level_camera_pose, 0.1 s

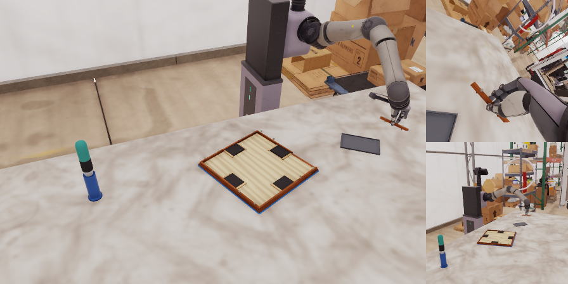R 699 821 1187, 0 100 0, 76 0 65, 1, tips 13 32 105, 20 46 105, 5 46 106, -8 35 48. Base. Camera 914, 0 61 79, 100 0 0
R675705547500600500576500565001t500500500i500500500m500500500r500500500 B500500500

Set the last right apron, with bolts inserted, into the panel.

R674705547501600500576499565000t501509497i499495498m500495498r500499501 B460499501
